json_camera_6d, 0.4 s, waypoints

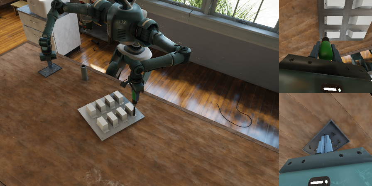R -671 -200 1735, -5 73 68, 93 -20 29, 2. L -25 21 1309, -5 73 68, -42 -64 65, 35. Base. Camera 1091, 5 -73 -68
{"right": {"position": [-0.671, -0.200, 1.735], "rotation": [-0.352, -0.654, 0.669, 0.934, -0.204, 0.292], "gripper": 0.002}, "left": {"position": [-0.025, 0.021, 1.309], "rotation": [-0.905, 0.258, -0.339, -0.423, -0.636, 0.646], "gripper": 0.035}, "base": [0.000, 0.000, 0.000]}

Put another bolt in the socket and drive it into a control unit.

{"right": {"position": [-0.664, -0.212, 1.715], "rotation": [-0.419, -0.624, 0.660, 0.907, -0.259, 0.332], "gripper": 0.000}, "left": {"position": [-0.025, 0.023, 1.312], "rotation": [-0.905, 0.255, -0.341, -0.423, -0.636, 0.645], "gripper": 0.000}, "base": [0.000, 0.000, 0.000]}
